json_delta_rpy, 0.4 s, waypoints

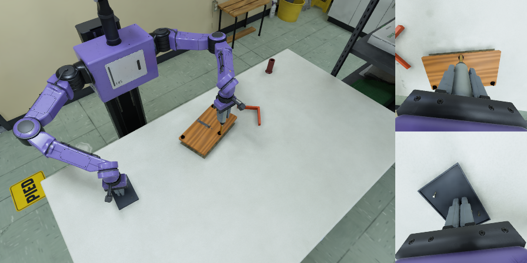R 512 -322 15, 0 0 -100, -47 -88 0, 6. L 570 239 190, 1 0 -100, -2 -100 0, 32. Base. Camera 1097 -345 1088, -47 38 -79, 63 78 0

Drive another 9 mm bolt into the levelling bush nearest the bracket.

{"right": {"position": {"x": -0.8, "y": 2.0, "z": 13.9}, "grip": 0.05}, "left": {"position": {"x": -1.2, "y": -0.2, "z": 0.8}, "rotation": {"roll": 0.0, "pitch": -0.2, "yaw": 0.0}, "grip": 0.00}, "base": {"forward": -0.4, "left": 0.0, "turn_left": 0.0}}
